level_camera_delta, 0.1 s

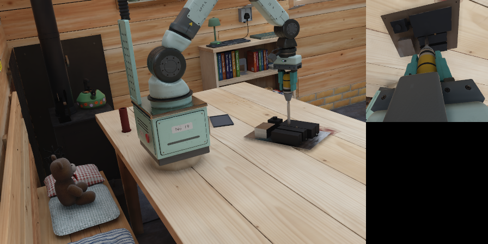R 364 411 1464, 0 100 -1, 74 0 -67, 36. Camera 622, -4 33 94, 99 11 0

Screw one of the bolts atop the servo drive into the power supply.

R493489501500500500464
